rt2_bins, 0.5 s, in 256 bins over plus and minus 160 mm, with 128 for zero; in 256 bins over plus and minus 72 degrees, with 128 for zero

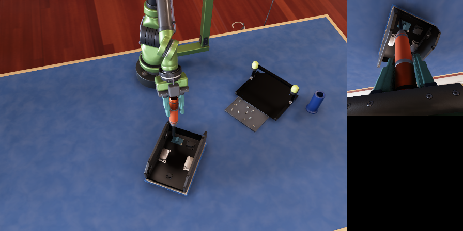R 341 -11 193, 36 0 -93, 3 100 1, 34. Camera 962 -178 1086, -55 15 -82, 26 97 0

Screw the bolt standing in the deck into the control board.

0 128 129 130 128 128 128 188
